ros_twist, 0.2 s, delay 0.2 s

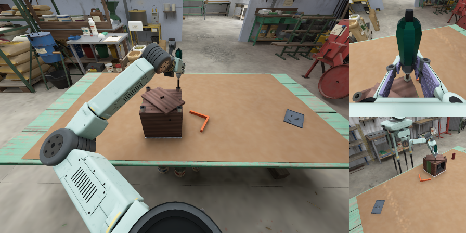R 873 -16 314, 82 -31 -47, -35 -94 1, 28. Base. Head 0 43. Camera 238 0 582, 73 0 -68, 0 -100 0

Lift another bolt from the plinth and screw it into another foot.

twist: {linear: {x: -0.083, y: -0.007, z: 0.099}, angular: {x: 0.00, y: 0.00, z: 0.00}}
gripper: {position: 0.000}
cmd_vel: {linear: {x: 0.000, y: 0.000}, angular: {z: 0.00}}
head: {pan: 0.00, tilt: 0.00}
